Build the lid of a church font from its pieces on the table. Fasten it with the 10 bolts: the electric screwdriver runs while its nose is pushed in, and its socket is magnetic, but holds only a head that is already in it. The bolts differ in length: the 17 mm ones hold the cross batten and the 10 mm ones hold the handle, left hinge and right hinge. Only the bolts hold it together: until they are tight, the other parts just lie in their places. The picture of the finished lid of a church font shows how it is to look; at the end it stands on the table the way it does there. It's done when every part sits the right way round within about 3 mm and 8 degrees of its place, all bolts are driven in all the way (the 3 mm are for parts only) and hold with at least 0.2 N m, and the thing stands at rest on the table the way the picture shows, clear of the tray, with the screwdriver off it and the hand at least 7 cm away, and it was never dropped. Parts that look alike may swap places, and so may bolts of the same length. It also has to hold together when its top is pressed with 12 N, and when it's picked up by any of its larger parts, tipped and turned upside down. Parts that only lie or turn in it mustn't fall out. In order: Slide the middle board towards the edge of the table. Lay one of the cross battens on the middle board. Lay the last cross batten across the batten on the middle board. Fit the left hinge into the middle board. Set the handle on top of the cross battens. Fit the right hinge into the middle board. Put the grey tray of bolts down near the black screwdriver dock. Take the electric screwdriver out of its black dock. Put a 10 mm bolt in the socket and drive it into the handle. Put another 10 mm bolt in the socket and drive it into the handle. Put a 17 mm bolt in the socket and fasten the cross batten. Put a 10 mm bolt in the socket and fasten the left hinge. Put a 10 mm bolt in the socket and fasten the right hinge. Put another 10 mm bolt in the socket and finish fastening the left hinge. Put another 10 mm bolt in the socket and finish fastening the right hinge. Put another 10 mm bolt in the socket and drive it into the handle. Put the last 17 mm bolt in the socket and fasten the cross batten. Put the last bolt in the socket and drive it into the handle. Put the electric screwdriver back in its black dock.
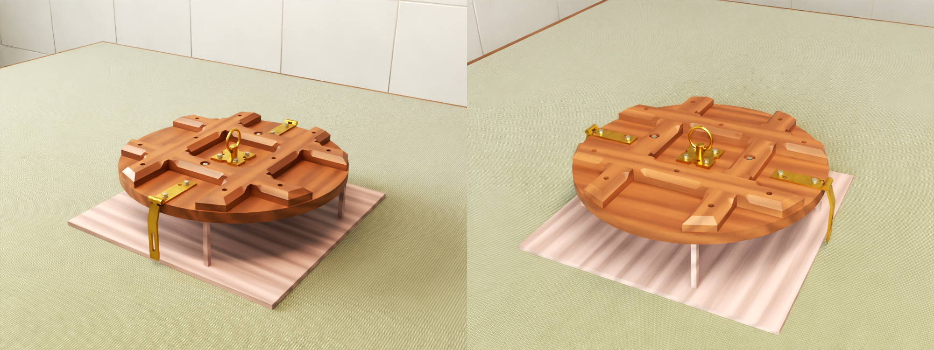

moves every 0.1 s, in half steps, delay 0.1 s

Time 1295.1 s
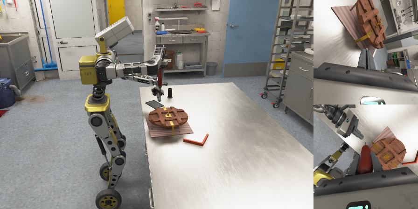C525 R503656709500600500592500461031e489617640 L502708715514541410432438461002e426675786

L506484477479522423500e496532457
Re500494498 L504484476481520425500
L501490482484516442500e508526465
Re500494500 L502488488489510459500
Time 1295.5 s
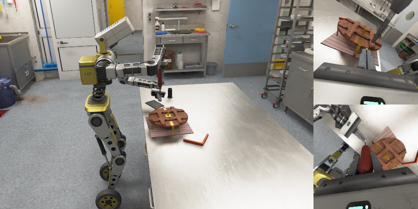C525 R503657709500600500592500461031e489617640 L503705710514518403403481482002e425682777

L499498492496506479500
hold
L500500500500500498500
hold
